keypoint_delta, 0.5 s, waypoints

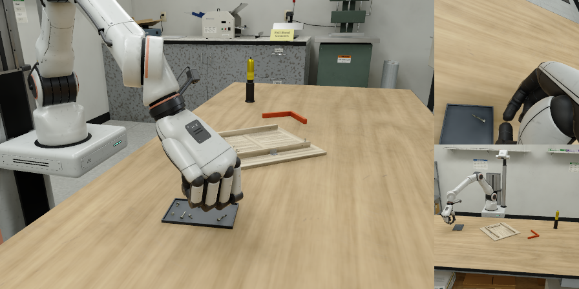R -21 349 625, -6 97 22, 79 18 -58, 0, tips 24 50 153, 27 76 154, 9 62 100, -14 57 90, -30 56 81. Base. Camera 1167, 0 34 94, 100 1 0

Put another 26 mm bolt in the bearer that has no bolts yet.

R494513514517510449521502454t500502502i499505503m500500500r500501503l500500504 B500500500
